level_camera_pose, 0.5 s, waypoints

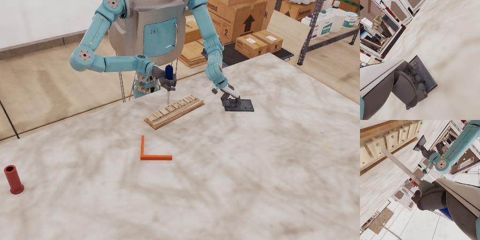R 15 884 1289, 27 3 -96, 96 1 27, 0, tips 37 63 103, 19 34 73, 5 33 72. L 317 1061 1397, -1 100 0, -100 -1 -4, 0, tips 18 -36 107, 18 -58 108, 7 -43 75. Base. Camera 1060, 4 64 77, 100 -6 0
R504721572527503404596501527000t500500500i500500500m500500500 L579765599499600500400499496000t500500500i500500500m500500500 B500500500

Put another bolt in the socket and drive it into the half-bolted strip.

R504721572527504404596501527000t498502499i503512483m501511485 L579766599t500497500i500503501
